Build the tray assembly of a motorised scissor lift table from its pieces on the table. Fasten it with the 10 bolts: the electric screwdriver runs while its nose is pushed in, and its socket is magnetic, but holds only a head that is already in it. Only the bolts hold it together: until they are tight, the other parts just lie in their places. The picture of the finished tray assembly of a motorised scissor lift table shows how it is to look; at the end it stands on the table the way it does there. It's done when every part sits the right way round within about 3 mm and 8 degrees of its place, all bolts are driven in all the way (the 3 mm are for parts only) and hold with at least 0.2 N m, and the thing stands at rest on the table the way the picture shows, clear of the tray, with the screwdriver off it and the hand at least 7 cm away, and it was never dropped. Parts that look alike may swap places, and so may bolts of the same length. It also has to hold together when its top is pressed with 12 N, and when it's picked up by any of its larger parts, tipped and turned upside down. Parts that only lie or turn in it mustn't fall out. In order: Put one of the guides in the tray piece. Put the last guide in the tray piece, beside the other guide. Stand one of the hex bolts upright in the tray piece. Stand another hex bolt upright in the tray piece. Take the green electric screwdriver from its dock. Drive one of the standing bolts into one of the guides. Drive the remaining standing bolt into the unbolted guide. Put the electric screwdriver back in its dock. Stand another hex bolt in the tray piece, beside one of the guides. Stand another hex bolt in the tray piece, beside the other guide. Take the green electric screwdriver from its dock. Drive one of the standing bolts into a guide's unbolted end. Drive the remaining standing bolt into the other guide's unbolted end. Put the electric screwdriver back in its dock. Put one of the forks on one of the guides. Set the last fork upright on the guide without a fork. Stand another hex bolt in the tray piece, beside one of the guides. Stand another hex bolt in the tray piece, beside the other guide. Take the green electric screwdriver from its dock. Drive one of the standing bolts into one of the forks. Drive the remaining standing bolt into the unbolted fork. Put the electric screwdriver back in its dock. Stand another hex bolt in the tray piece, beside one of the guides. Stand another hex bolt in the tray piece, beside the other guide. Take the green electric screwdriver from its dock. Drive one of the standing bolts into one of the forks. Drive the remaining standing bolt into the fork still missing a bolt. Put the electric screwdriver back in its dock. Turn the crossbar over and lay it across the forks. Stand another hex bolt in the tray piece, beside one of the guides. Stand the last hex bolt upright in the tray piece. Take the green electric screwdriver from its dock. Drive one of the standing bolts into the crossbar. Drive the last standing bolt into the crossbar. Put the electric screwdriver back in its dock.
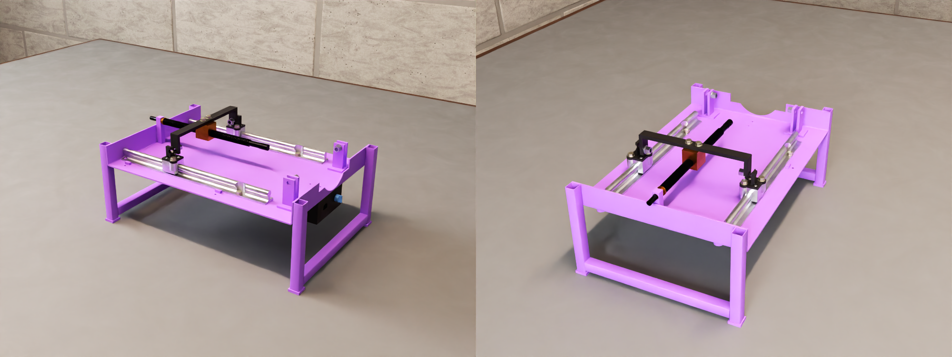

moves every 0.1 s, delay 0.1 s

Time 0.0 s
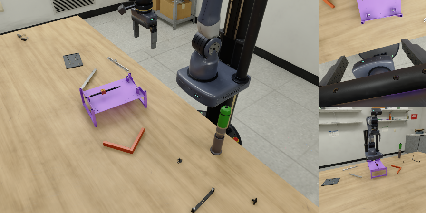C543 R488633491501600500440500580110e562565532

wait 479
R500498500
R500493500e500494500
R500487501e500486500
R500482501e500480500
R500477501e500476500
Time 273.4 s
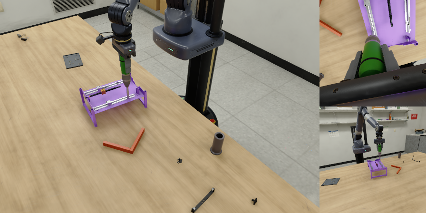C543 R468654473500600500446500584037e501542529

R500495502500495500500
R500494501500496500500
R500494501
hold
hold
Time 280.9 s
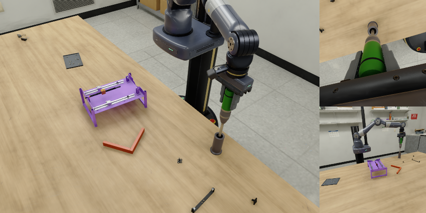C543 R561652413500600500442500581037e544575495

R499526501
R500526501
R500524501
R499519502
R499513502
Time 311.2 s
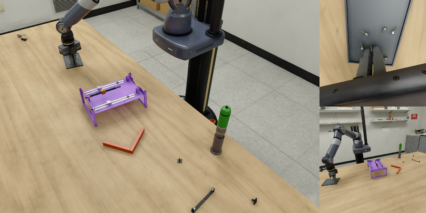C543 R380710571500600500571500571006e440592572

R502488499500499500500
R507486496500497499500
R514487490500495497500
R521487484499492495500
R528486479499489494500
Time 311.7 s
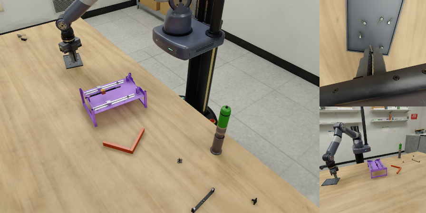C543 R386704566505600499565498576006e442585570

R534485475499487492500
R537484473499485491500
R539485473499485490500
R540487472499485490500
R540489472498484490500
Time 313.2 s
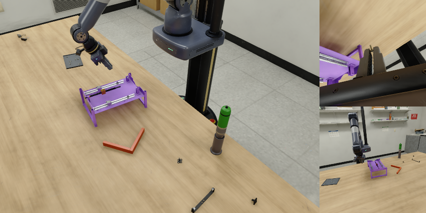C543 R447685520548586518479492597006e462566536

R537492476499485490500
R536492476499485491500
R533493478499486492500
R526495484499490493500
R516497490499494496500
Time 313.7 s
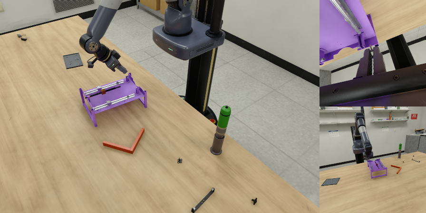C543 R465681508555578530453499588006e470567524

R508499496499497498500
hold
hold
R500499501
hold
R500499501
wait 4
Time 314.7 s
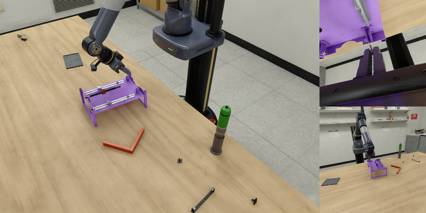C543 R467681506556577531451500587006e471568522

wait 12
R500500501
R500502501
R500504501
R500505501
R500505501
R500504501
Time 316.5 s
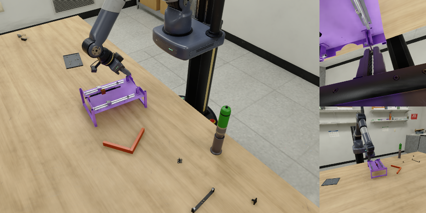C543 R467683507556577531451500587006e470569522

R500502501
R501501501500500500514
R501500500500500500506
hold
hold
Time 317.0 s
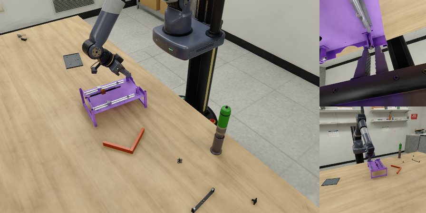C543 R467684506556577531451500587012e470570521

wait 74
R500498501
R499496500
R497492500
R496488500500500500506
R493489502500502501500
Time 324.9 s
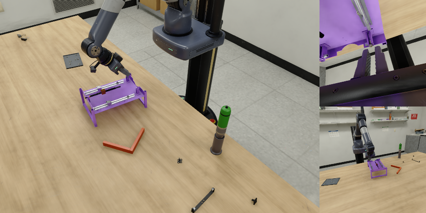C543 R465681506556577531451500587016e471568522

R489495506501505503500
R484501511502509504500
R479506515502512505500
R475508518502514506500
R472508520502515507500
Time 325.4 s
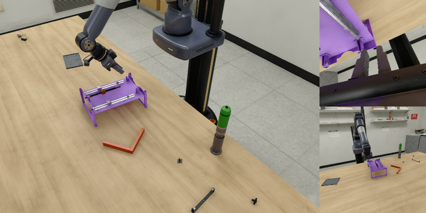C543 R455682512554581524468494595018e465568529

R471508521502516507500
R471509521502516507500
R471510521503516508500
R471510521503516508500
R471509521502516507500
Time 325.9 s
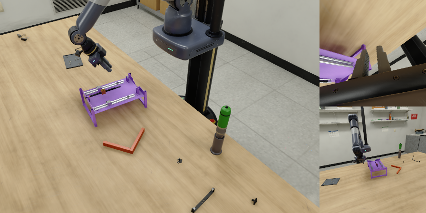C543 R439688523548587512500487599018e458570540

R471508520502516507500
R471508521503516508500
R471509521503516508500
R471510521503516507500
R470510521503516507500
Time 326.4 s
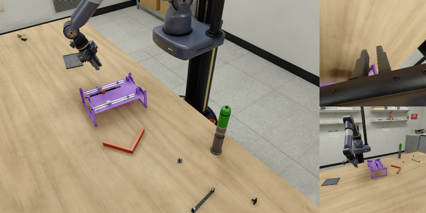C543 R423693535539592503532484593018e451574550

R470510521502516508500
R470509521502516508500
R470508521503516508500
R470508522503516507500
R470508522503515507500
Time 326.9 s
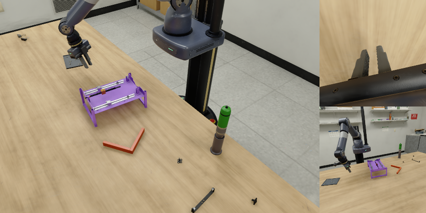C543 R406698547526597498561485578018e446579559

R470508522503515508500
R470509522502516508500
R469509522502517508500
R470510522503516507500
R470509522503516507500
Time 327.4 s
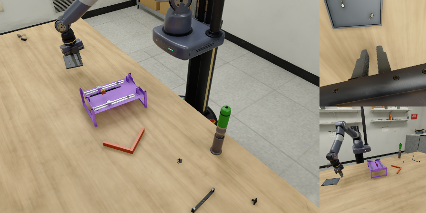C543 R389704559512599497583492555018e442586566

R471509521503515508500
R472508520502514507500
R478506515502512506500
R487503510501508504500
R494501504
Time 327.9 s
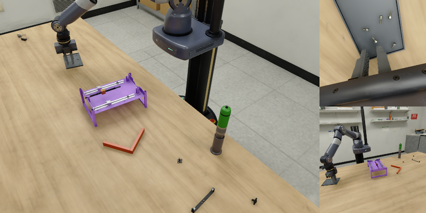C543 R376708568501600499594499533018e440594571

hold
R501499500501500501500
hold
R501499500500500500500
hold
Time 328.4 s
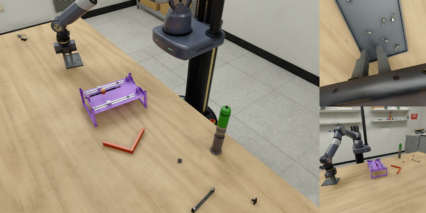C543 R375708569500600500595500533018e440594571

hold
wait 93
R501498501500499500500
R501497501500497500500
R503495502500493500500
R505494502500490500500
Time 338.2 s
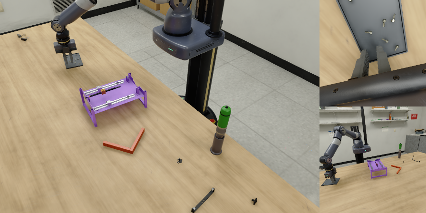C543 R376707569500600500593500538018e440594571

R505493503500486501500
R506494503500483500500
R507495503500482500500
R507498503500482500500
R507499503500482500500
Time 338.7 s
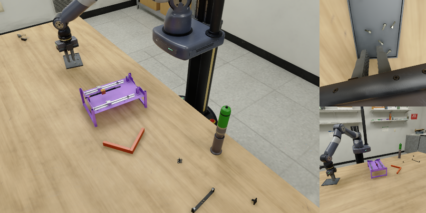C543 R379705570500600500577500564018e441589572

R507499503500482500500
R507500503500482500500
R508502503500482500500
R507504503500482500500
R506505503500483500500
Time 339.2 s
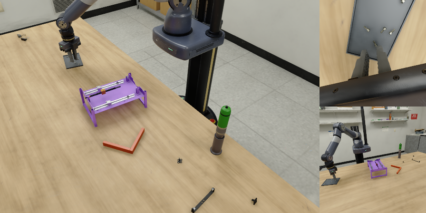C543 R382706572500600500550500587018e442587573

R505505502500487500500
R504503501500492500500
hold
R501500500
R501500500500500500500
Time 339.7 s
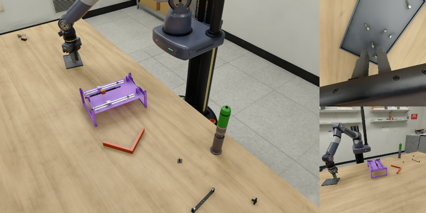C543 R383708572500600500538500593018e441588573

hold
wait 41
R501501501500499500493
R501503502
R500505503500498500500
R500505502
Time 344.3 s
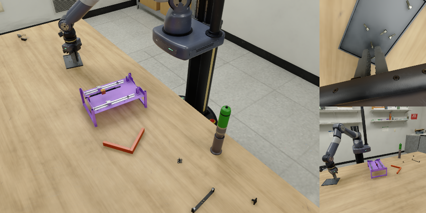C543 R383709573501600500536500593011e441589574

R501504501
R501502500
R501501500
hold
R501500501500500500489
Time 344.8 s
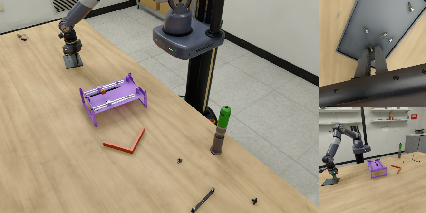C543 R383711573501600500535500594011e441590574

hold
hold
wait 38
R500499500
R501497500
R501495500
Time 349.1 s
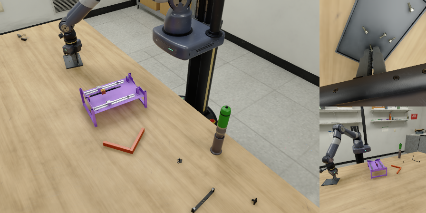C543 R383711573501600500535500594006e441590574

R501490499
R503486497500499500500
R510484491500498499500
R517485485500496497500
R524484478500494495500
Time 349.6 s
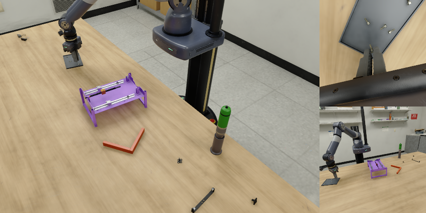C543 R387704569503600500532499595006e443583572

R529483473500493493500
R534483469501492493500
R537484467501491492500
R540483466501491492500
R540484466500491492500
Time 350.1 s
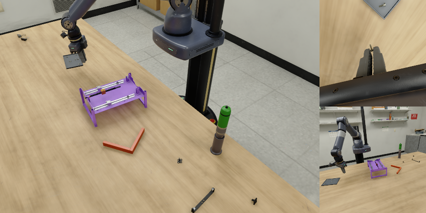C543 R405695552515599503517495598006e449572560

R541486465500490491500
R540488465500490491500
R540489465501490491500
R538489465501491492500
R539490465500491492500
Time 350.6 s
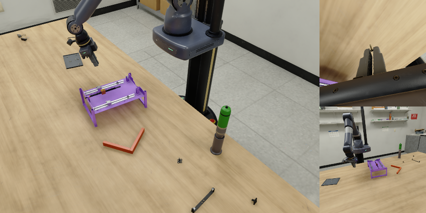C543 R426689532530595508497492600006e457566547

R540491466500491491500
R539491466501490491500
R538491466500490492500
R537491466500491492500
R538491466500491491500
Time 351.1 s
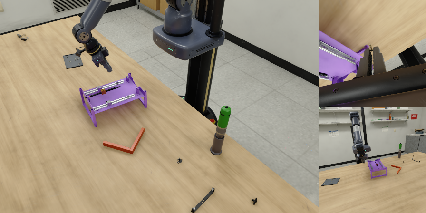C543 R447684513542589516478493597006e466564533

R539492466501490491500
R539494466501490492500
R539496465500491492500
R538498465500491492500
R536499469500491492500
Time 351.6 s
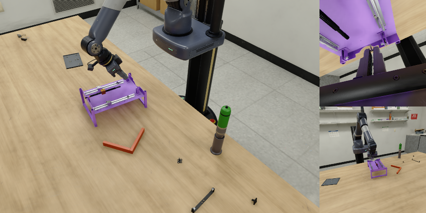C543 R468681493551582526459497591006e475568518

R532499473500492492500
R523499481500495494500
R514500490500497497500
R506500496
hold
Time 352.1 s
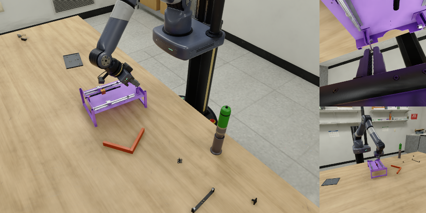C543 R479681483556577531451500587006e480573510

hold
hold
hold
hold
hold
hold
hold
hold
hold
R501499501
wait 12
R501500501
R502500500
R502502500
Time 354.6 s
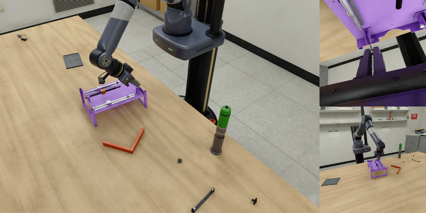C543 R479681483556577531451500587006e480573510

R502504500
R502504501
R502504501
hold
R501501501500500500514
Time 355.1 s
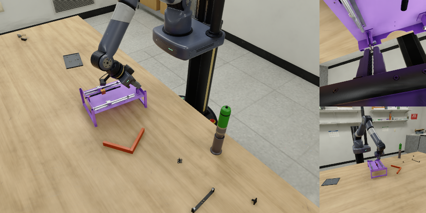C543 R480684483556577531451500587006e480574509

R501500501500500500506
hold
hold
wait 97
R500499501
R500498500
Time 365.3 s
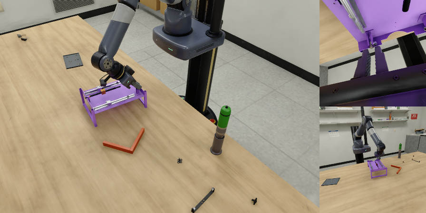C543 R480684483556577532451500587012e480574509

R500496500
R499493501
R498490501
R498489500
R498490499
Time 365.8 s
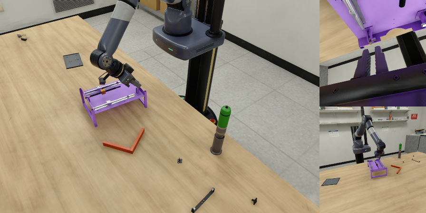C543 R480680482556577531451500587012e481572510

R499493500
R499497501
R500499501
hold
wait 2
B500501500
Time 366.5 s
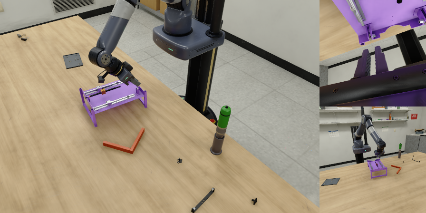C543 R479679482556577532451500587012e481572510

B500509500
B500522500
B500536500
B500547500
B501554500
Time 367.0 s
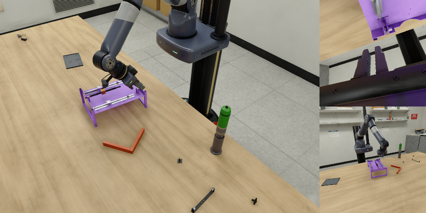C543 R488679470556577531451500587012e490572499

B501558500
B501558500
B500554500
B500545500
B500534500
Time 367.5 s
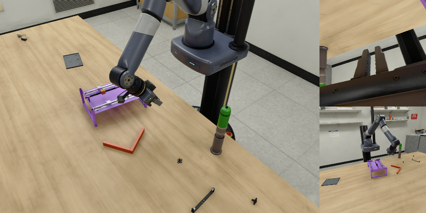C543 R506679446555577532451500587012e507572475

B500521500
hold
hold
hold
hold
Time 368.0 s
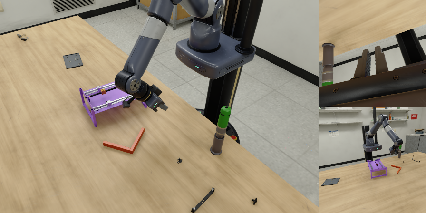C543 R508678442556577531451500587012e510572471

hold
hold
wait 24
R501499501
R503496500
R506493499499500502540
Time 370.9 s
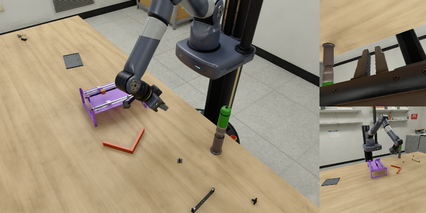C543 R509678442556577531451500587012e511571471

R510486496498500504540
R515479493497500505540
R522473490496500507540
R528470487495500508500
R531470485494500509500
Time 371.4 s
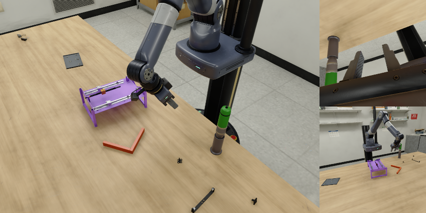C543 R519667437546585527451500587049e522558474

R532472483493500510500
R534476482493500511500
R536479482493500512500
R537480481493500512500
R537480481493500511500
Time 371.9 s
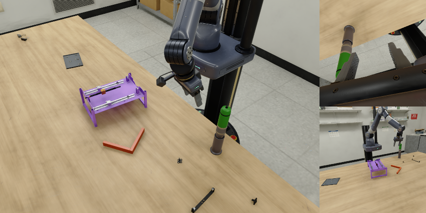C543 R538654426526595515451500587062e541545480

R537483481493500512500
R536487481492500512500
R535494482492500512500
R532500485493500510500
R523502489495500507500
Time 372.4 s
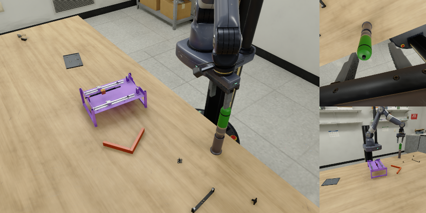C543 R557649415504600502450500587062e557541483

R512502494498500504500
R504501498
R501500500499500500500
hold
hold
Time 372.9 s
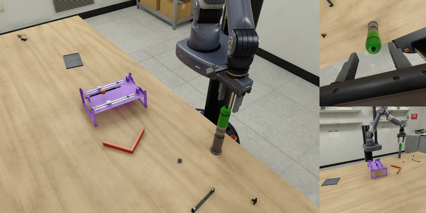C543 R561650413500600500451500587062e559542482

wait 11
R500502501
R500506501
R499514502
R499522502
R499529501
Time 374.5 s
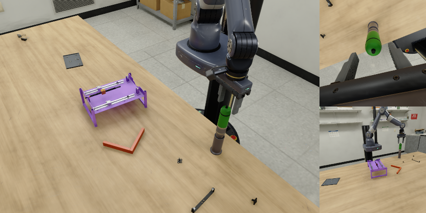C543 R561654413500600500451500587062e559544479

R499533501
R500530501
R501524501
R500516502
R499508502
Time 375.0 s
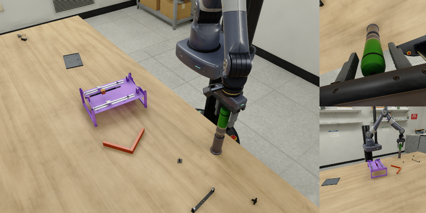C543 R561670413500600500451500587062e559550472

R499502501
hold
R500499501500500500460
R500499501500500500460
R500499501500500500460
